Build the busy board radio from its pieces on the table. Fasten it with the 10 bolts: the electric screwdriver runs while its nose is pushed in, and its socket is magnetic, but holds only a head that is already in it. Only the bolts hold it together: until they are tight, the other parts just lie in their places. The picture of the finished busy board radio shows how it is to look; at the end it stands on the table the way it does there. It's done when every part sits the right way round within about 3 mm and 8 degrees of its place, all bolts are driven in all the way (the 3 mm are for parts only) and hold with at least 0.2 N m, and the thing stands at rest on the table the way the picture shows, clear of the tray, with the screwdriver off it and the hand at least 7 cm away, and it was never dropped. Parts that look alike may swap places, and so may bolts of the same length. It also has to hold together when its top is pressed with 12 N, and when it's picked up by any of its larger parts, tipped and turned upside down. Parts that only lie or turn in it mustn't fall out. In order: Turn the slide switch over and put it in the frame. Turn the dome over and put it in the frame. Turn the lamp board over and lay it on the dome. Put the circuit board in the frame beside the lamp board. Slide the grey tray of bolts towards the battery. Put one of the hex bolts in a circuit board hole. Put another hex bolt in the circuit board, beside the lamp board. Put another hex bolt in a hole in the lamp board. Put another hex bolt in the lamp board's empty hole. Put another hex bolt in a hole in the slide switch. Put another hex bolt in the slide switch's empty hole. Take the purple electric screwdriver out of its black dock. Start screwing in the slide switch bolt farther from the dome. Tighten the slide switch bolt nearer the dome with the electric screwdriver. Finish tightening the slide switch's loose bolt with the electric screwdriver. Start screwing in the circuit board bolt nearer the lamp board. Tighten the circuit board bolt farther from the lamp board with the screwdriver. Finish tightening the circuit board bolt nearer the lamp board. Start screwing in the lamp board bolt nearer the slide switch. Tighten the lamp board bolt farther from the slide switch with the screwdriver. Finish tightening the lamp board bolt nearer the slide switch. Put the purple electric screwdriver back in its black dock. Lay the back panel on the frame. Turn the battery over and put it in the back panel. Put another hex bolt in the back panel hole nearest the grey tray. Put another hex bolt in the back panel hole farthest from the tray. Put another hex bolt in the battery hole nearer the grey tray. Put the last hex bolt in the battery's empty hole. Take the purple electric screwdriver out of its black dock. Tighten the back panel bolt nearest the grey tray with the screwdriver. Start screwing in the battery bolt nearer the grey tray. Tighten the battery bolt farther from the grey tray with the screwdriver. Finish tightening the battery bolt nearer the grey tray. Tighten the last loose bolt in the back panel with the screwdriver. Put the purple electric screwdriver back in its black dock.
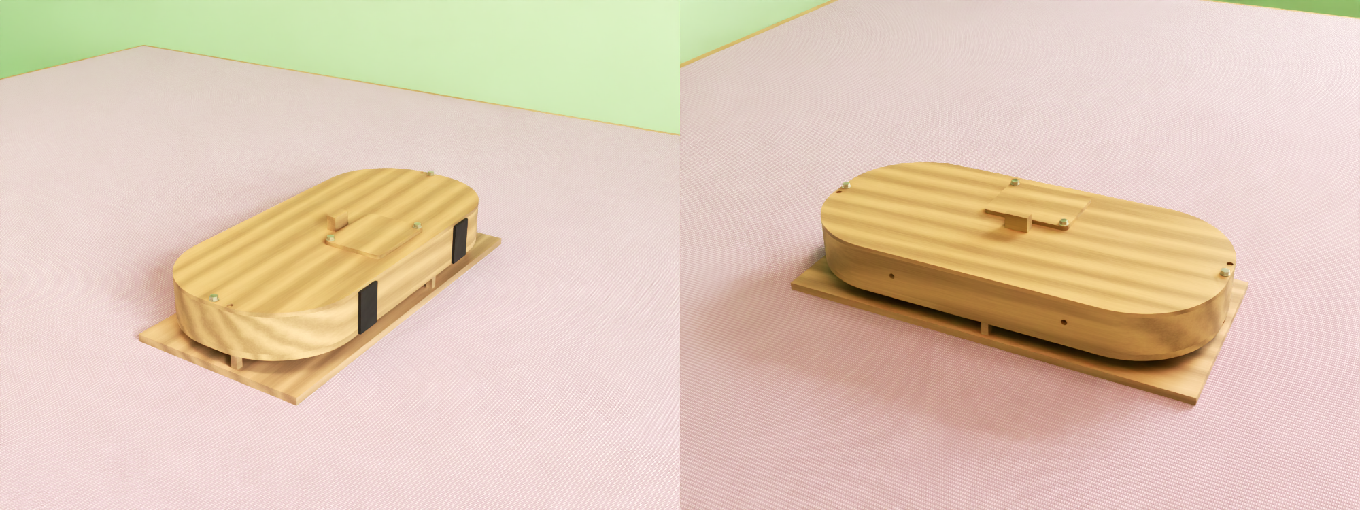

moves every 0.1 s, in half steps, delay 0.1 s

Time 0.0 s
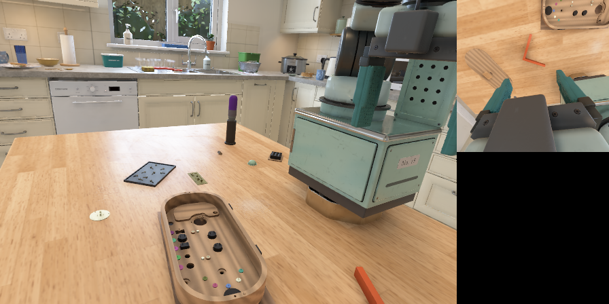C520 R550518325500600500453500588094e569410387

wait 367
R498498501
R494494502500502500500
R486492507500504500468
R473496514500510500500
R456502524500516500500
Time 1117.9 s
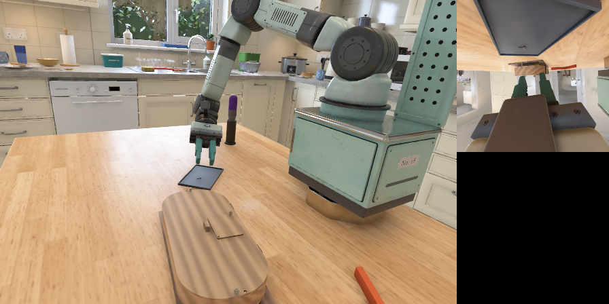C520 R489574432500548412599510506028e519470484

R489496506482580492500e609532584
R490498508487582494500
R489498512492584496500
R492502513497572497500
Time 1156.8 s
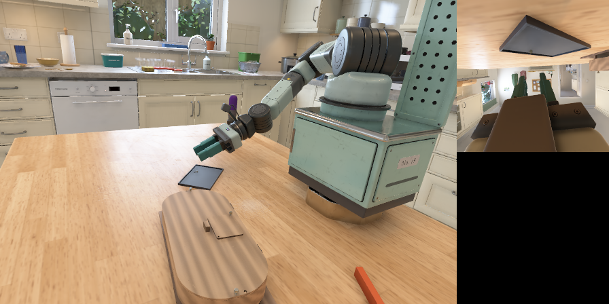C520 R482575447416544468540509409029e581502511

R501530502484522503500
R501532502492512501500
R501528502
R500520500
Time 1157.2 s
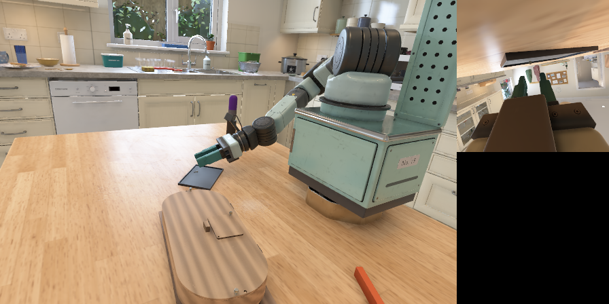C520 R482581448411539476526500403029e587516509

R499512498e507516495
hold
hold
hold
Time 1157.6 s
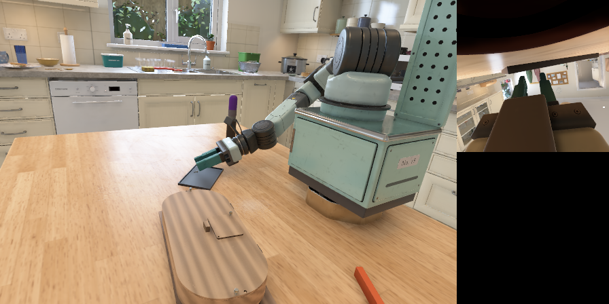C520 R482583448411540476526500403029e588520508

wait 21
R500500500500502500485
R500504500500504500500e492502501
R500508500501508502500e485504501
R498512501499510503500
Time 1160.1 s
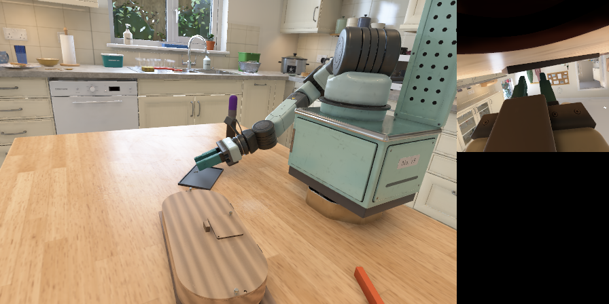C520 R482583447411540477525500403023e587520508

R499512498498508501500e489510498
R499508498500506500500
R500504500
hold
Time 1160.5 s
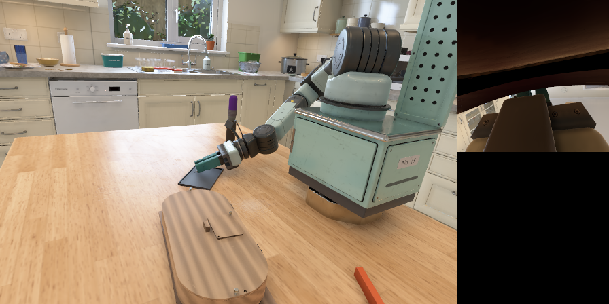C520 R481585447410539482519500402014e584521508

hold
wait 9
R500502500
hold
R500504500
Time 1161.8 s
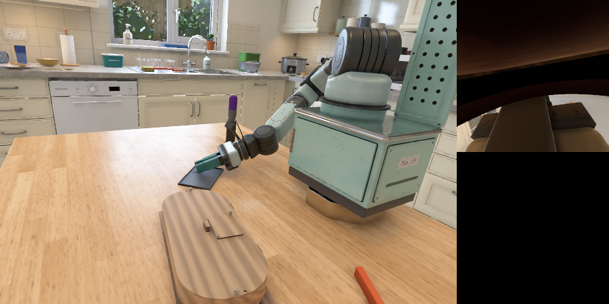C520 R481586447409539483519500402014e584522508

hold
R500504500
hold
R500504500
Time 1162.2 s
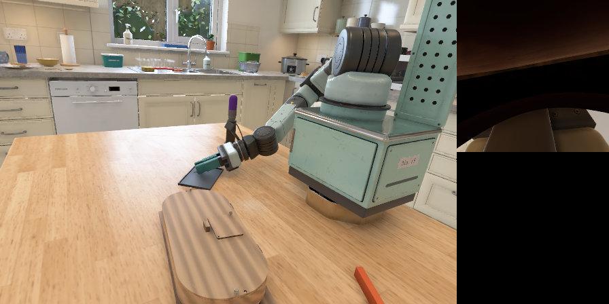C520 R481587447409539483519500402014e584522507

hold
R500500500
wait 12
R500500500500500500496
hold
hold
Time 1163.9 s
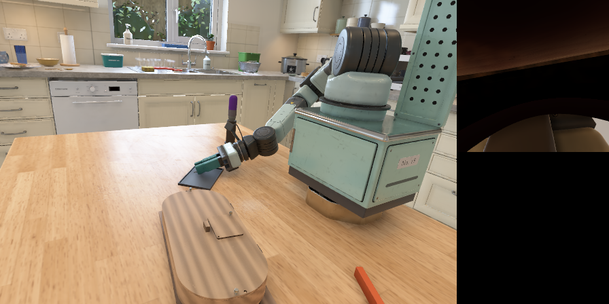C520 R481587447409539483519500402014e584522507

hold
R500500500500500500497
hold
hold
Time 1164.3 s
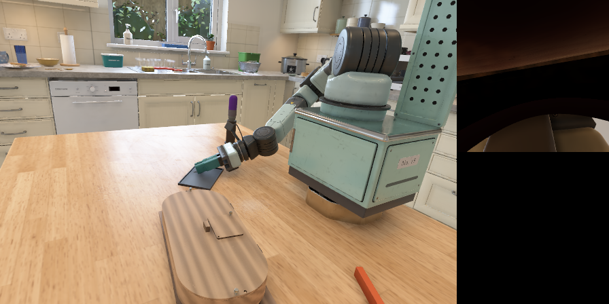C520 R481587447409539483519500402005e584522507

hold
R500500500500500500497
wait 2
R500500500500500500505
hold
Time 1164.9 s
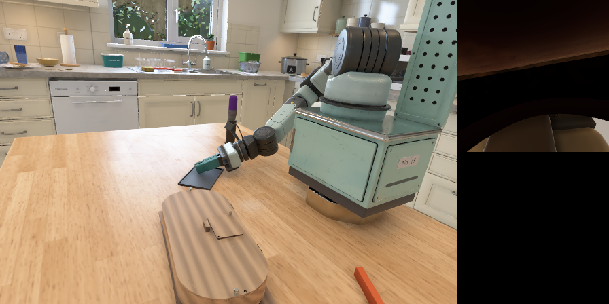C520 R481587447409539483519500402005e584522507

hold
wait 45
R500498500
R500490500
R501480497500498500500
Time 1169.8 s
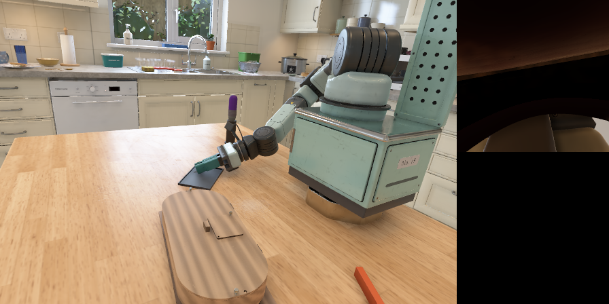C520 R481587447409539483519500402005e584522507

R501466491501494497500
R501454480503486497500
R503448461508472493500e453412517
R506452440511458488500
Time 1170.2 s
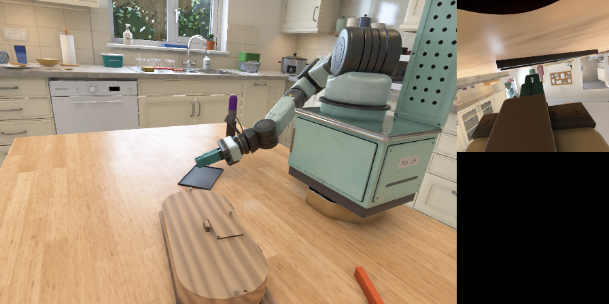C520 R482579445412541477526501403005e578509511

R512458419517442483500e386358496
R518464402520432480500e355336473
R523470396526426478500
R525476398529424479500e360360423
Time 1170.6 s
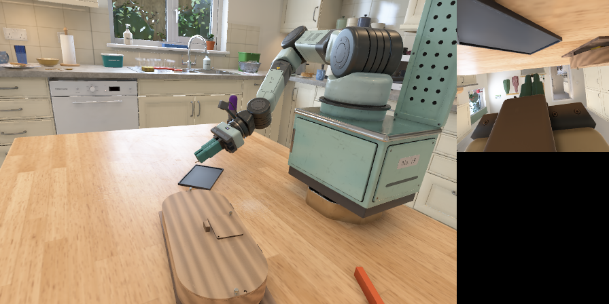C520 R484571430429553453558507419005e559486509

R525478398531422480500
R524482400533426484500
R524484400536428487500
R523486398538426488500
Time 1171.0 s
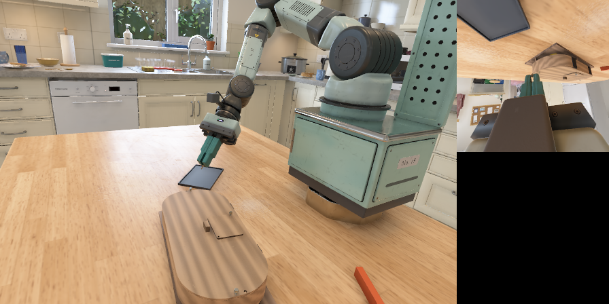C520 R489567409467572439592509462005e532461490

R523484398542428492500
R521482399541430496500
R518480400541434502500
R515480399541434507500
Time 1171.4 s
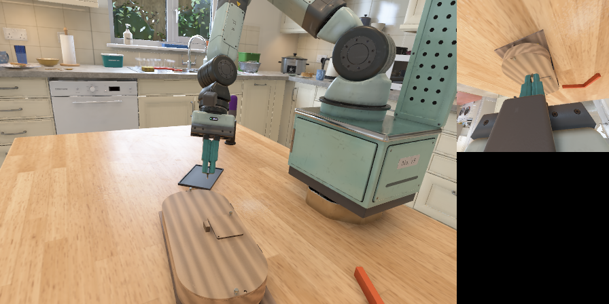C520 R494563388501589455599507515005e513444458

R511484400540438511500
R508488408537442514500
R506490415531450515500
R505492430524460515500
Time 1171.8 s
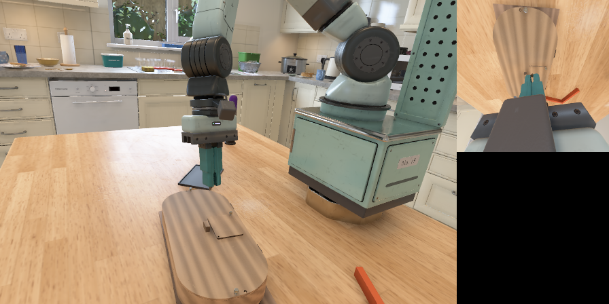C520 R496560368508598484582502558005e508437424

R503496450515472512500
R502496470509482507500
R501498485
hold
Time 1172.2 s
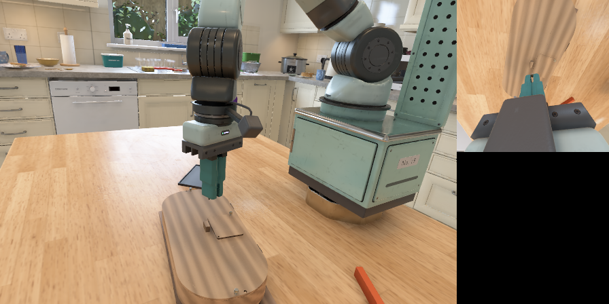C520 R497559357502600498567500574005e510437408

hold
hold
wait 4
R500502500
R502514499502500499500e485518505
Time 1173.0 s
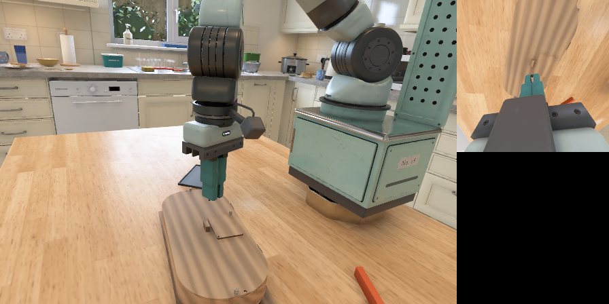C520 R497558356502600498566500575005e510437408

R505528496e470538511
R506536494500500500500e463548515
R504530492e471540513
R502516493
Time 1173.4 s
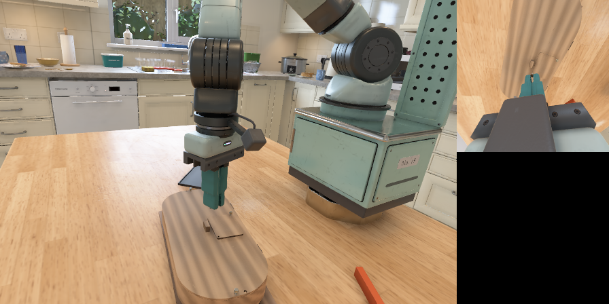C520 R498563356502600499566499575005e504443409

hold
hold
hold
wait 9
R504504499
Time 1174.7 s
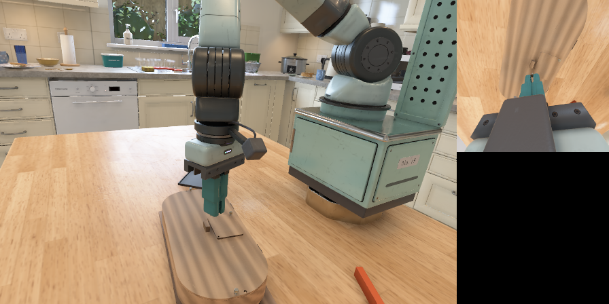C520 R498565355502600499566499575005e503446410

R507506495
R511512490
R514514485
R516518486
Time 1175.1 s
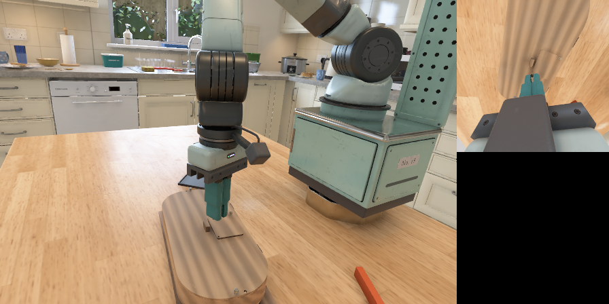C520 R500567353502600499566499575005e502446408

R513518489
R510520492
R504520494
R503516497
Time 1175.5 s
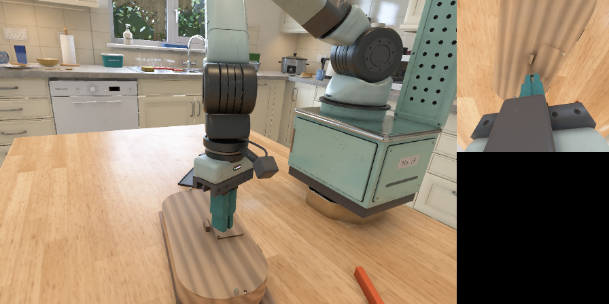C520 R502571351502600499566499575005e502449404

R502510499
hold
R500500500
hold
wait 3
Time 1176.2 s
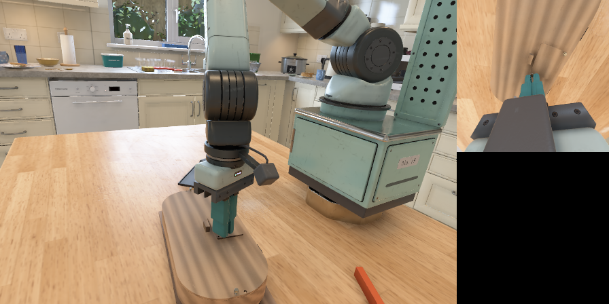C520 R502573351502600499566499575005e501450403

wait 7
R500502500
R500506500
R500508500
R500506500
R500504500
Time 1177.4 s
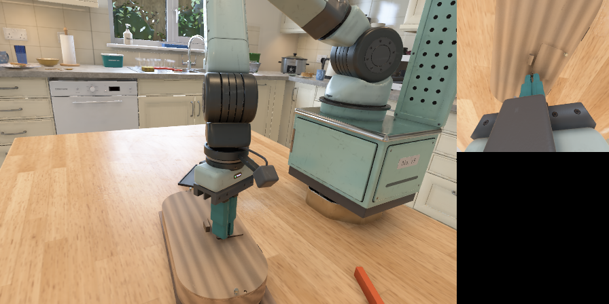C520 R502573351502600499566499575005e501451402

hold
hold
hold
R499504503
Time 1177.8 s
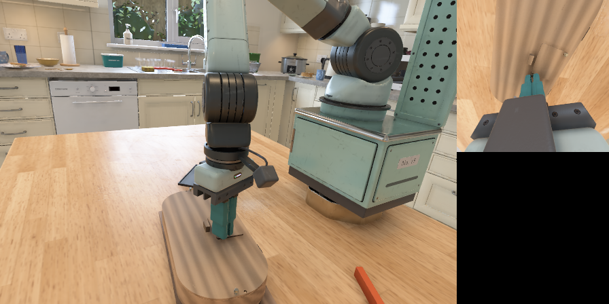C520 R502573351502600499566499575005e501451402

hold
R499504503504500505500
R502502499511500513500
R504502499516500520500
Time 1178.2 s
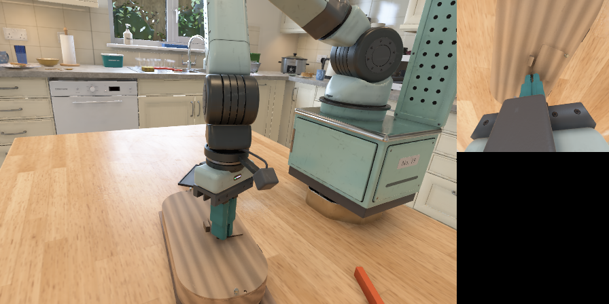C520 R502574351500600501566500575005e501451401

R503504497519500523500
R501504497516500520500
R500504500
hold
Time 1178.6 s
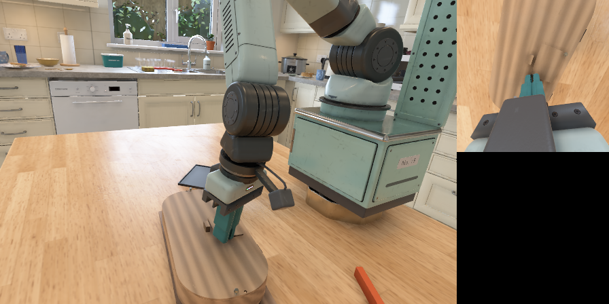C520 R503575351486598512566500575005e507448388

R500504500
R500504500
R500504500
hold
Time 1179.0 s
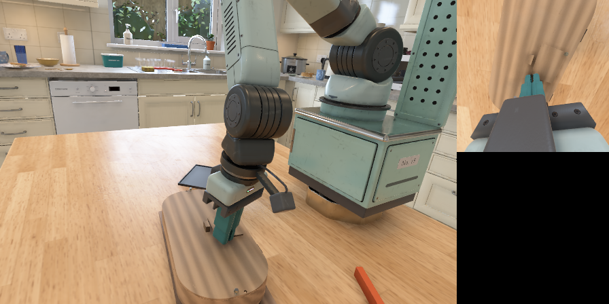C520 R502575351486598512566501575005e507449387

hold
hold
hold
hold
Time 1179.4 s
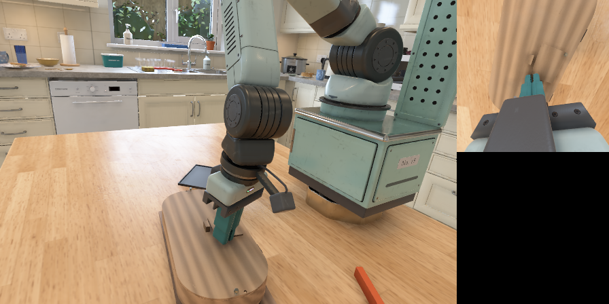C520 R502575351486598512566501575005e507449387

R499504503
hold
R498504501
R500502500
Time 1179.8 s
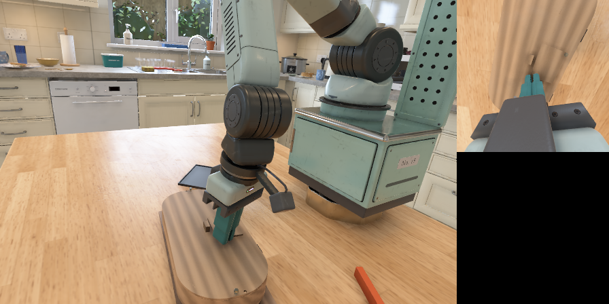C520 R502575351486598512566501575005e507449387

hold
R502504499
hold
hold
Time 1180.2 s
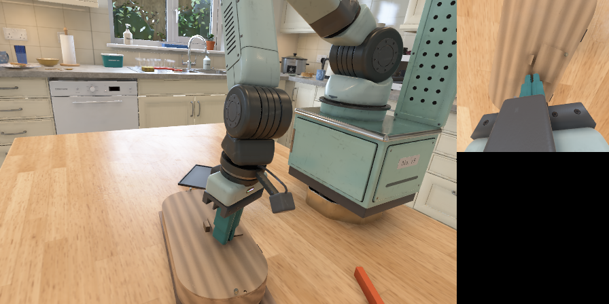C520 R502575351485598512566500575005e507449387

R503502501
hold
R501502502
R501504502
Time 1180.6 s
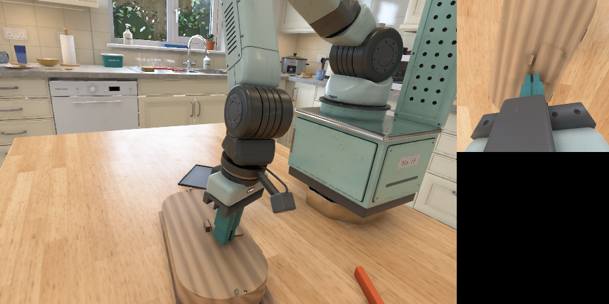C520 R502575351485598512566501575005e507449387

hold
R500502500
hold
hold
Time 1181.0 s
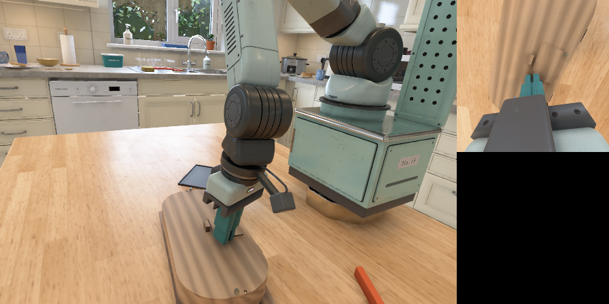C520 R502575351486598512566500575005e507449387

hold
hold
hold
hold
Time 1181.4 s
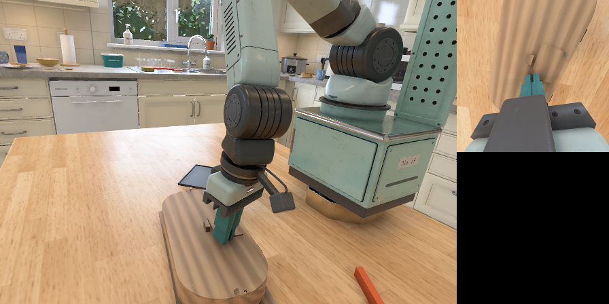C520 R502575351486598512566500575005e507449387

Re521488476
hold
hold
hold
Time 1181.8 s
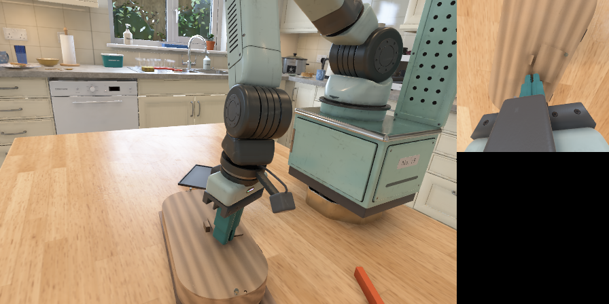C520 R502575351486598512566500575005e510447384

hold
hold
hold
hold
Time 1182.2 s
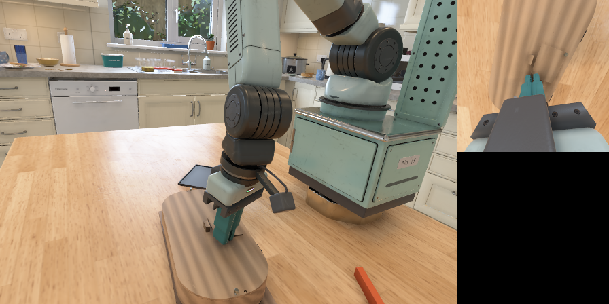C520 R502575351486598512566500575005e510447384

hold
hold
hold
hold
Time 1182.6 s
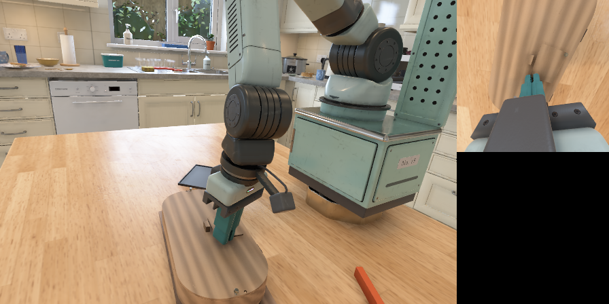C520 R502575351486598512566500575005e510447384

hold
hold
hold
hold
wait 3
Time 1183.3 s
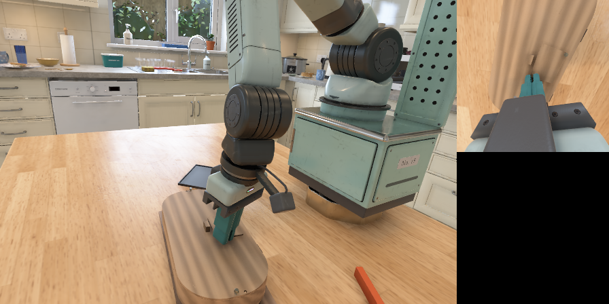C520 R502575351486598512566500575005e510447384

hold
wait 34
R500502500500500500490
hold
R500502500500500500514
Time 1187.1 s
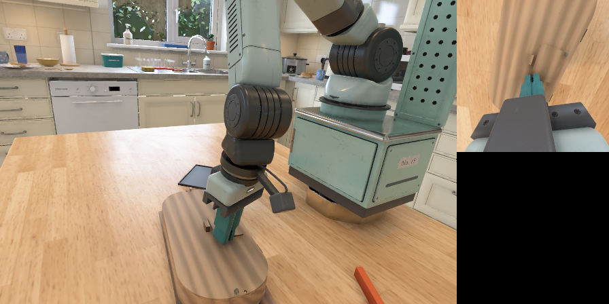C520 R502575351486598512566500575005e510447384

R500502500500500500503
R500500500
hold
R500498500500500500493
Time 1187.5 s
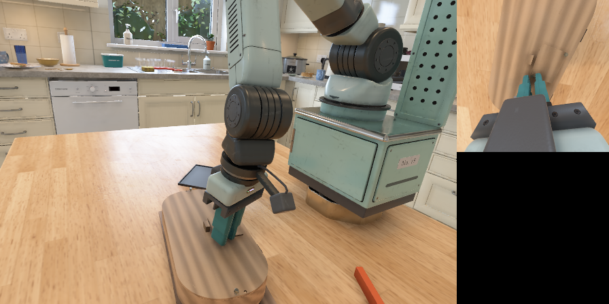C520 R502576351486598512566500575010e510447384

hold
hold
hold
R500498500
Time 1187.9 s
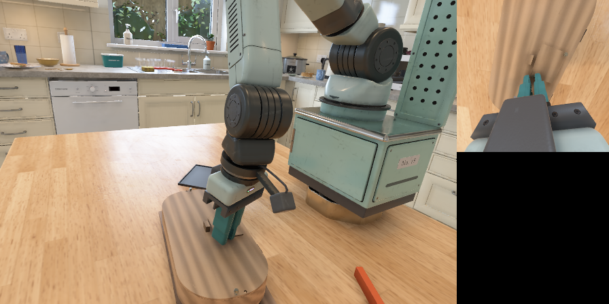C520 R502575351486598512566500575011e510447384

R500494500
R500486500
R494474502498500501500
R485462505497502503540
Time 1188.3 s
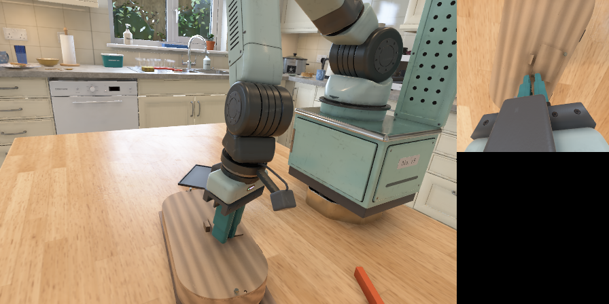C520 R503574351486598512566500575011e510446385

R467456514492502507540
R449456523487504511540
R428464536481506513540
R417470547480508516500
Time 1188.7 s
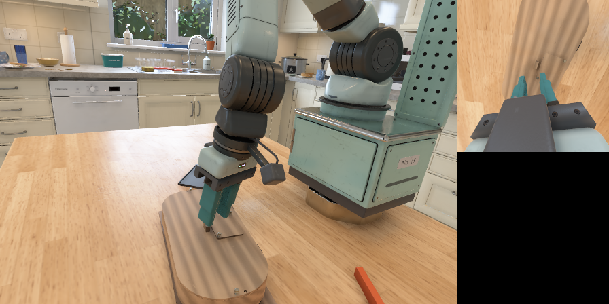C520 R496566353481598507567508574036e513438391

R412474557479506518500
R415474560480506520500
R420474567481504519500e500484566
R424474574485504516500
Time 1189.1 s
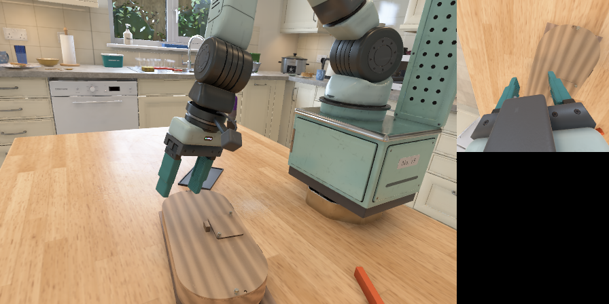C520 R479560364469595494568527568062e515432402

R428476583486502515500
R431476586486502515500
R440476587490500514500
R445474590492500513500
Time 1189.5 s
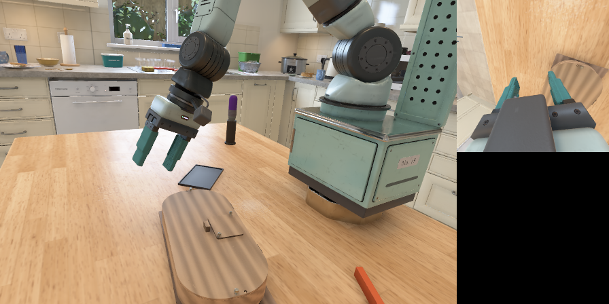C520 R464555381459590485566541563062e514431421

R452474591493498511500
R456478598495498510500
R468478601496498508500
R478478605498498507500
